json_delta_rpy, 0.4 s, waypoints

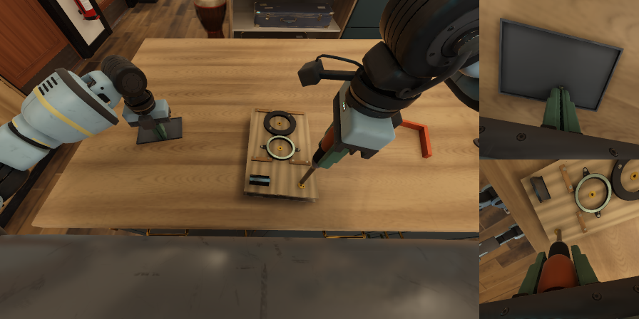R 385 -162 184, 0 3 -100, 97 -26 -1, 37. L 561 263 15, 1 0 -100, 19 -98 1, 2. Base. Camera 207 1 452, 51 1 -86, 1 -100 0

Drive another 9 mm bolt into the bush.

{"right": {"position": {"x": 0.0, "y": 0.0, "z": -4.0}, "rotation": {"roll": -0.4, "pitch": -0.4, "yaw": -0.1}, "grip": 0.00}, "left": {"position": {"x": -0.6, "y": 0.5, "z": -2.0}, "rotation": {"roll": -0.1, "pitch": 0.2, "yaw": 0.0}, "grip": 0.00}, "base": {"forward": 0.0, "left": -0.1, "turn_left": 0.0}}
